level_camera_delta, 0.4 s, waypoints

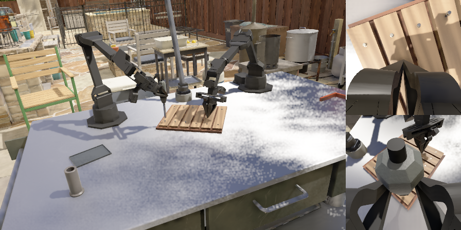R -74 413 1151, 63 71 31, 45 0 -89, 31. L 130 536 1153, -16 97 -20, -79 0 62, 0. Camera 574, -3 41 91, 100 8 0

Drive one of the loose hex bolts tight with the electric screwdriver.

R500504501500500500495 L500500500
